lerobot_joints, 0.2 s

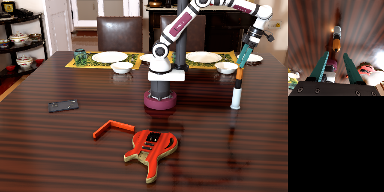R joints -85 32 77 -37 110 139, 39 379 997, 0 -32 -95, 100 2 0, 46. Camera 1430 4 1467, -90 -6 -42, -6 100 -1
{"j1.pos": -85.3, "j2.pos": 32.1, "j3.pos": 76.5, "j4.pos": -37.2, "j5.pos": 109.7, "j6.pos": 139.2, "grip.pos": 58}

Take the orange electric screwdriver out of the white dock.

{"j1.pos": -85.3, "j2.pos": 32.6, "j3.pos": 77.7, "j4.pos": -36.1, "j5.pos": 107.4, "j6.pos": 140.4, "grip.pos": 58}
